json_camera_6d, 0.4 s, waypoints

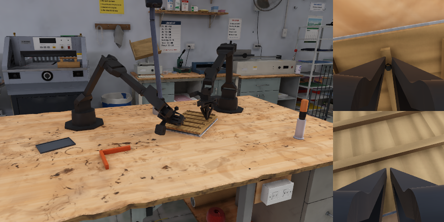R 67 72 1256, 48 48 74, 76 19 -62, 4. L 224 36 1346, 0 96 29, -64 22 -73, 6. Camera 1230, 1 -96 -29
{"right": {"position": [0.067, 0.072, 1.256], "rotation": [0.440, -0.856, 0.272, 0.760, 0.194, -0.621], "gripper": 0.004}, "left": {"position": [0.224, 0.036, 1.346], "rotation": [0.764, 0.192, -0.616, -0.645, 0.222, -0.731], "gripper": 0.006}}

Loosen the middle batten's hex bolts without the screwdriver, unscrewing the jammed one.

{"right": {"position": [0.067, 0.072, 1.256], "rotation": [0.436, -0.857, 0.275, 0.769, 0.196, -0.609], "gripper": 0.004}, "left": {"position": [0.225, 0.036, 1.347], "rotation": [0.993, -0.032, 0.110, 0.115, 0.296, -0.948], "gripper": 0.001}}
